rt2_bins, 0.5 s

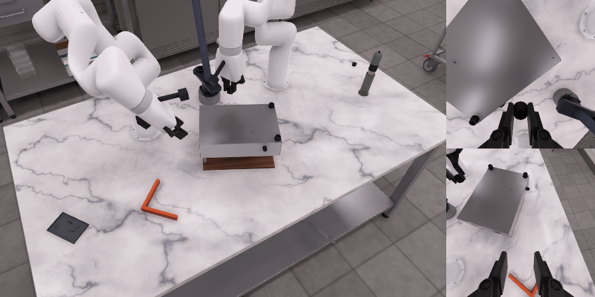R 398 -310 309, 10 56 -83, 98 -17 0, 40. L 245 -37 258, -1 1 -100, -92 -39 0, 20. Camera 1110 -552 1049, -58 33 -75, 49 87 0

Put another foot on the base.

0 128 128 128 128 128 128 140 104 67 104 128 128 128 254
